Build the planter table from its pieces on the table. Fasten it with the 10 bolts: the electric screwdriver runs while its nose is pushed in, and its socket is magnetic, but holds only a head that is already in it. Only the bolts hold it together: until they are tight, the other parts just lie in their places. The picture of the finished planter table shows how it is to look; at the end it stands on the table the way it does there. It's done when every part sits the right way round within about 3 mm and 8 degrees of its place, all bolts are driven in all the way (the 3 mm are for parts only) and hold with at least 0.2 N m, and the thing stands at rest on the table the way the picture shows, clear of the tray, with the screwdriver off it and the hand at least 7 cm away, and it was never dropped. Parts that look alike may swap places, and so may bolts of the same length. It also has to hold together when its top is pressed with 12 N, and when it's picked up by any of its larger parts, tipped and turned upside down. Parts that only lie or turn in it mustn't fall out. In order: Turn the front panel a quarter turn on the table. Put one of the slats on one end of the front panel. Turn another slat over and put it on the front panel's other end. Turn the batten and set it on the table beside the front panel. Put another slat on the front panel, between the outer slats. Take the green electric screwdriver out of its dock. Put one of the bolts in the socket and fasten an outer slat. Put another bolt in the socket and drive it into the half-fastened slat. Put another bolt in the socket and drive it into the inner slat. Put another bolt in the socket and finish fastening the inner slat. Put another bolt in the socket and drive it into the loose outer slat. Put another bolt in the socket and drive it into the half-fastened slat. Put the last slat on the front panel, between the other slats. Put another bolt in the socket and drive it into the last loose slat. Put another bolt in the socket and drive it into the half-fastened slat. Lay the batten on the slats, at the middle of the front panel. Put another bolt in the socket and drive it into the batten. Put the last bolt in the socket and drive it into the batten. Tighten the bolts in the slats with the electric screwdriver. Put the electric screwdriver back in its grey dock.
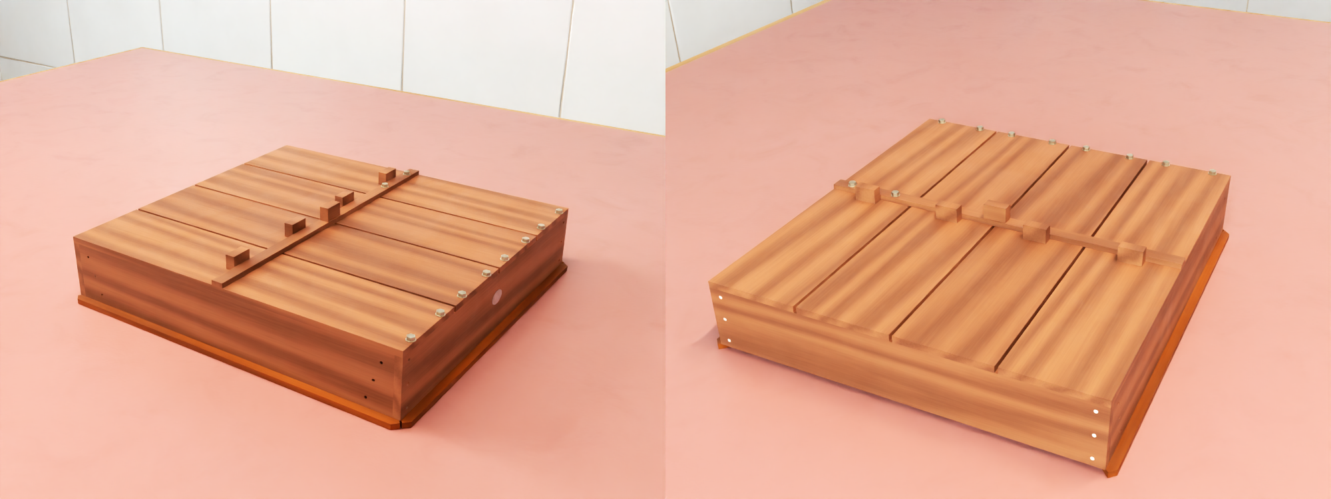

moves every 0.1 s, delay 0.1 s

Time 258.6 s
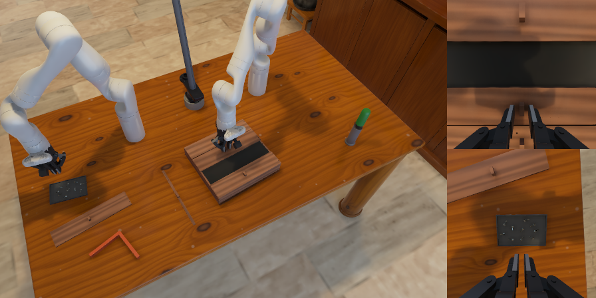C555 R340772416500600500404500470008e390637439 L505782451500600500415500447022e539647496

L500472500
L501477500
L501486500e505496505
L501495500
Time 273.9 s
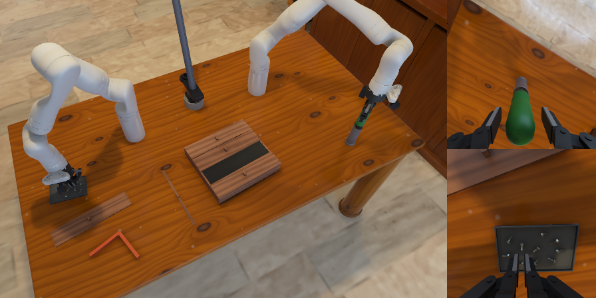C555 R348793413498600507404500472008e389647421 L649758473500600500445500416062e597646523

L500510500
L500505500
hold
L500500500
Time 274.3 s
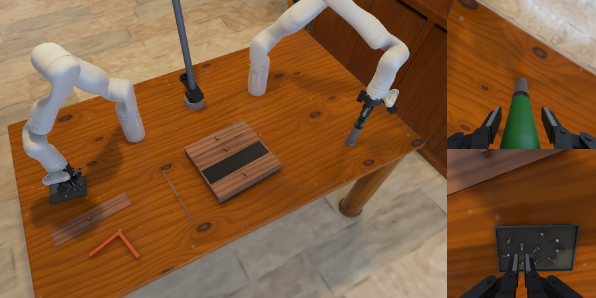C555 R348793413498600507404500472008e389647421 L649763473500600500445500416062e599647522

L500500500500500500460
L500500500500500500460
L500500500500500500460
L500500500500500500460
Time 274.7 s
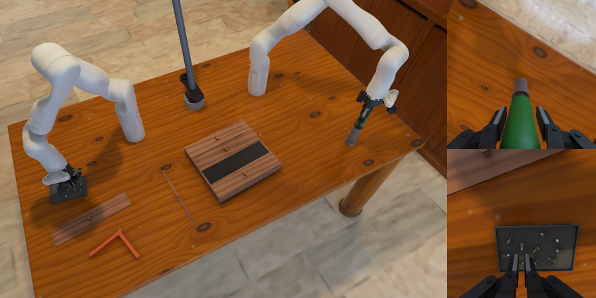C555 R348793413498600507404500472008e389647421 L649763473500600500445500416040e599647522

hold
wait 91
R500501500
R499503500
R499506500
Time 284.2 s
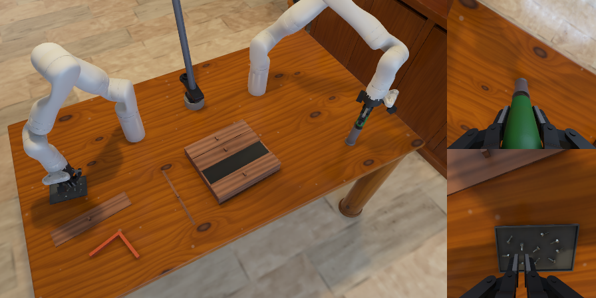C555 R348793413498600506404500472008e389648421 L649763473500600500445500416039e599647522

R500509499
R500510500
R500508501
R500506500
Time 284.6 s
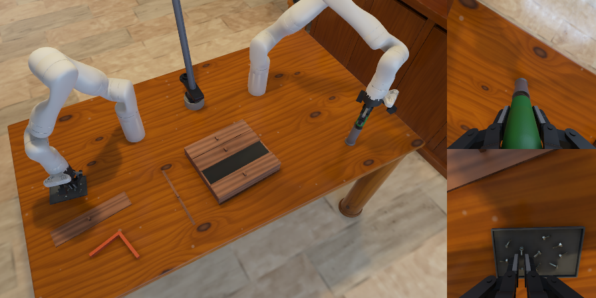C555 R348797413498600507404500472008e387650419 L649763473500600500445500416039e599647522

hold
R500502500
hold
R500500500500500500495
